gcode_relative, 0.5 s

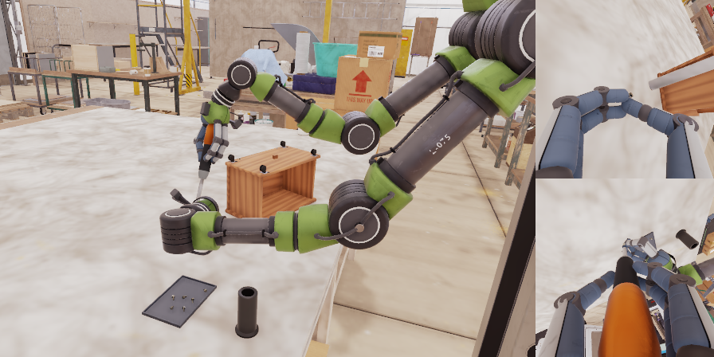R 706 55 257, 0 49 -87, -90 37 21, 19, tips 0 -19 145, 12 18 146, -12 17 147. L 699 127 100, 48 -66 -58, -41 -75 52, 0, tips 0 5 128, 12 -4 130, -12 -4 130. Base. Camera 247 913 565, 30 -89 -35, -94 -33 4

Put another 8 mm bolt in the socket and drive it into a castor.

T1 G91 G1 X0.0 Y0.2 Z-0.3 A0.0 B0.0 C0.0 S4.0
T2 G91 G1 X-0.6 Y-2.4 Z3.6 A-0.2 B0.5 C0.3 S0.0
